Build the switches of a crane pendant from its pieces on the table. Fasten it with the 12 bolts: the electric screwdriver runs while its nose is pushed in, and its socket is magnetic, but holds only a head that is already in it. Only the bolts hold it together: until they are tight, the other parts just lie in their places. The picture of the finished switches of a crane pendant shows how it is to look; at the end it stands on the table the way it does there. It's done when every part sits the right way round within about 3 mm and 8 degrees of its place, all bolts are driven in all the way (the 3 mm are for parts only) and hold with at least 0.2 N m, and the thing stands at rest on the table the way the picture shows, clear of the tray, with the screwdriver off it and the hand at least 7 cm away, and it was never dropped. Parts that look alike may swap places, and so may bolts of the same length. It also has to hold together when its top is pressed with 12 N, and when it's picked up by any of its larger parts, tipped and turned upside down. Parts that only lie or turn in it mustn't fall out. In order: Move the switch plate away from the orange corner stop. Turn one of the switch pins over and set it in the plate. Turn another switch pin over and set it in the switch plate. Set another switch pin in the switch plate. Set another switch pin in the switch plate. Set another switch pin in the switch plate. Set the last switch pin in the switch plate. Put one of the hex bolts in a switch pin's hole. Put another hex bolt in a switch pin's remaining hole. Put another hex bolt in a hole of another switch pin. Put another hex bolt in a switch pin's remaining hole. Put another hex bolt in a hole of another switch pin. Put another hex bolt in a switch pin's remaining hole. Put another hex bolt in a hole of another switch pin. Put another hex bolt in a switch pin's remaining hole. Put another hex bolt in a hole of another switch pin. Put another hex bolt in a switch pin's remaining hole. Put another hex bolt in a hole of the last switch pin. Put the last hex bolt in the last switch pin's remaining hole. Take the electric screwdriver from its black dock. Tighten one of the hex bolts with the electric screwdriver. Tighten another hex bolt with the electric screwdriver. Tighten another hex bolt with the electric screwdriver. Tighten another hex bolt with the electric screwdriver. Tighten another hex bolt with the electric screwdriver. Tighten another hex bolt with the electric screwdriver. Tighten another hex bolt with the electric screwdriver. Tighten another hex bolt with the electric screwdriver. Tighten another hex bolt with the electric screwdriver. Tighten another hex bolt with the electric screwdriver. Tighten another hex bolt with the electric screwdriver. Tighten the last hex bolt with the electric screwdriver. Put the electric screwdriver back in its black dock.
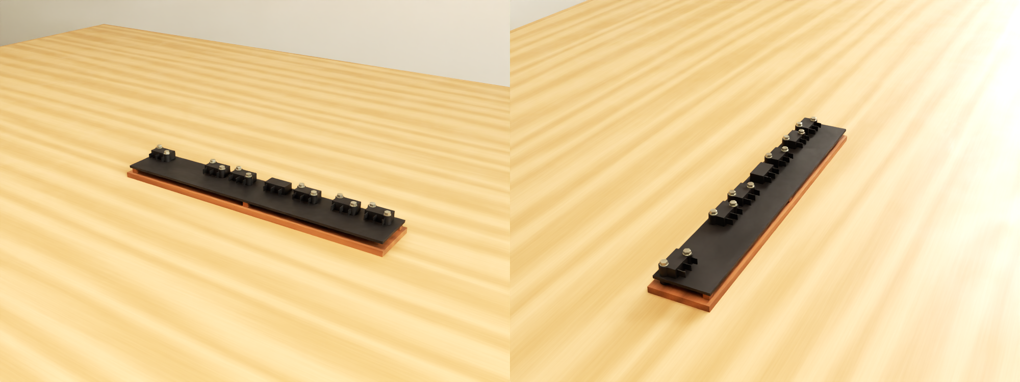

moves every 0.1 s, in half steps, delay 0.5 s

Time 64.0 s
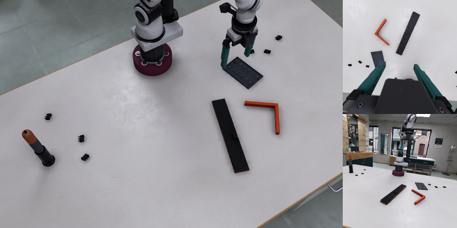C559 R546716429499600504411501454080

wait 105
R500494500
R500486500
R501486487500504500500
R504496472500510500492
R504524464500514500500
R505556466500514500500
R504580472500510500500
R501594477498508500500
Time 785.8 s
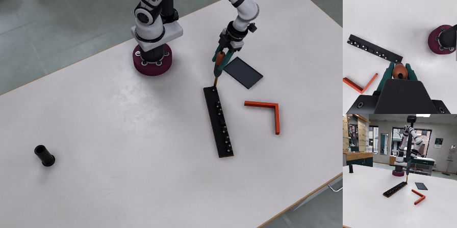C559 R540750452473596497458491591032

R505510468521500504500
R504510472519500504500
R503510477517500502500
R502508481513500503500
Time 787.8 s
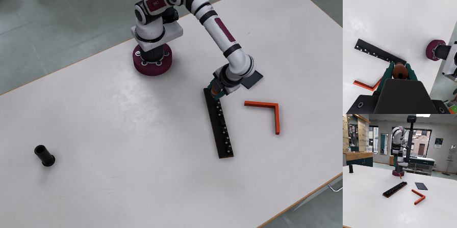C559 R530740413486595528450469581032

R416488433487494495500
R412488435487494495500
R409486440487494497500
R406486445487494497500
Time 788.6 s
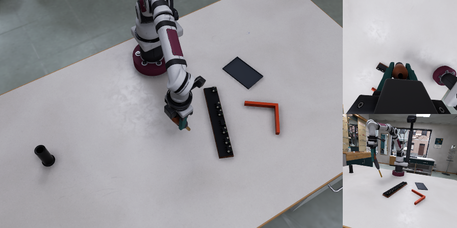C559 R497735382501600510440493580032

R397488467488494503500
R394488472489496505500
R391488481489496506500
R391488487489494506500
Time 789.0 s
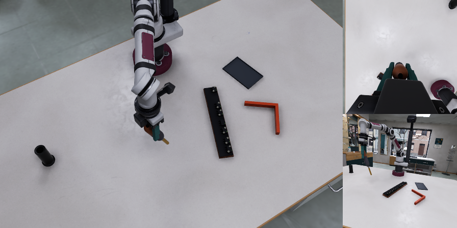C559 R476732372502600500437501577032

R390488495490494508500
R390490502492496508500
R390490504492496508500
R389492506494496510500
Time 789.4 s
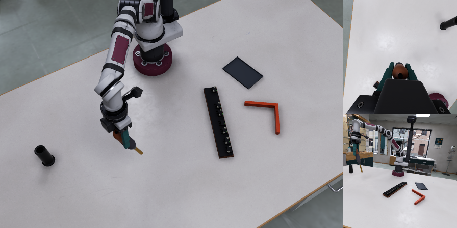C559 R454730365501600492434506575032

R390490512494496510500
R392492520494496510500
R395492523496496511500
R399492526498498511500
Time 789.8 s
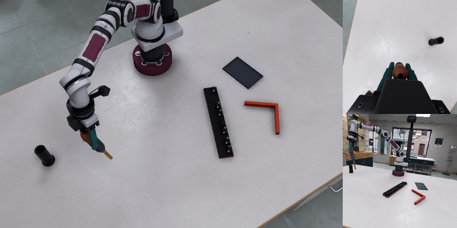C559 R431728365497599485430508571032

R408494528498498511500
R416496529498498509500
R430496526498498509500
R444498523497498507500
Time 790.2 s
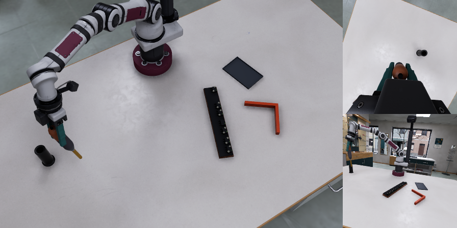C559 R408727368491598480428507569032

R459502517499498504500
R470506513501498504500
R483508508
R495510503
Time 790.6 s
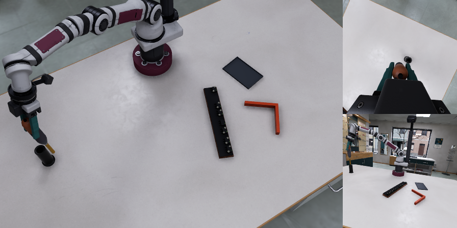C559 R389726373485597478426504567032

R498514502
R500522502
R502536502
R504548501
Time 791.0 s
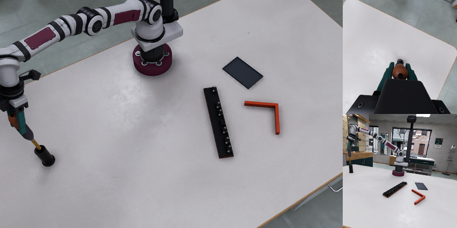C559 R380727377482596478425501566032

R504558501
R504562501
R502558502
R502550502
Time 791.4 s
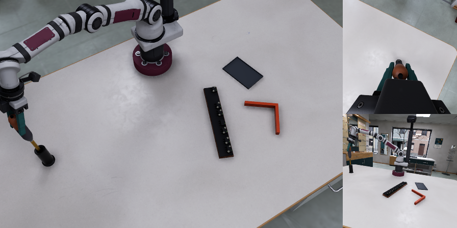C559 R380731377482596478425501566032

R500540502
R500530502
R500520502
R500514502
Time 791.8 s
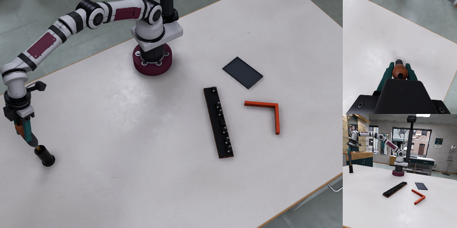C559 R380744377482596478425501566032

hold
R498502500
R500500500
hold
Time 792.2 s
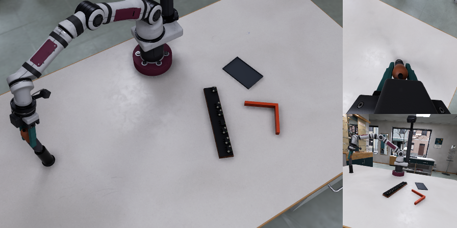C559 R380753377482596478425501566032

hold
hold
hold
hold
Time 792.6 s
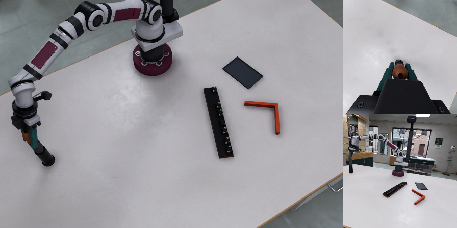C559 R380754377482596478425501566032

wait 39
R500498500500500500526
R500500500
hold
hold
hold
hold
hold
R500494500
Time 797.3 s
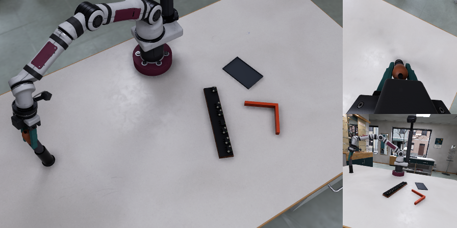C559 R380754377482596478425501566043

R500486502
R500470500
R502454500
R502438500
R500426502
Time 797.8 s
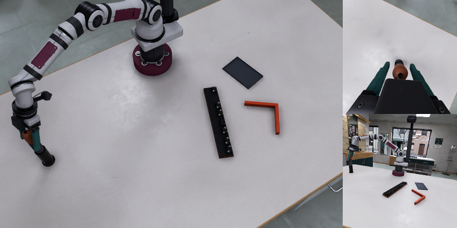C559 R380754377482596478425501566058

R500424502
R500428500
R500442500
R500460500
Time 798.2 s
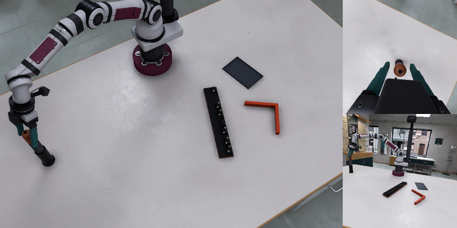C559 R380745377482596478425501566058

R498478500
hold
hold
hold
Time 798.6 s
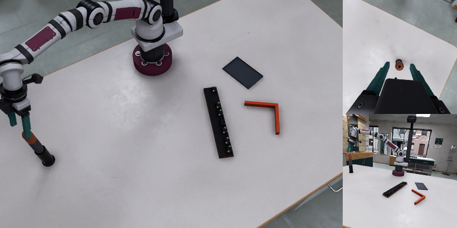C559 R380730378482596478425501566058

hold
hold
hold
hold
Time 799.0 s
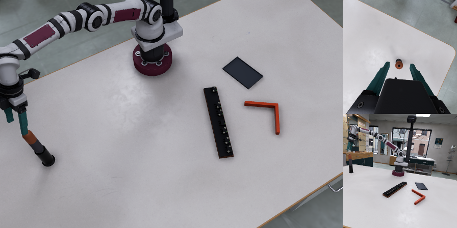C559 R380727378482596478425501566058

hold
hold
hold
hold
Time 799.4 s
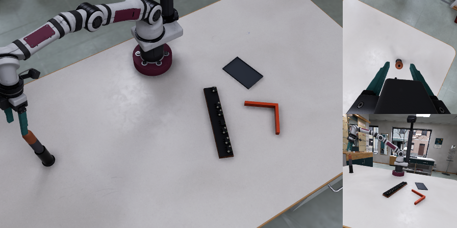C559 R380727378482596478425501566058

hold
hold
hold
hold
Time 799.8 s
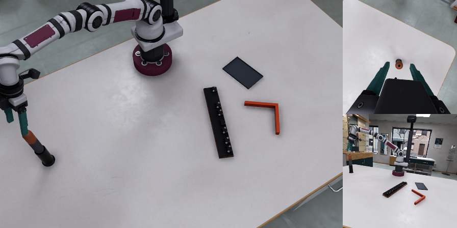C559 R380727378482596478425501566058

done
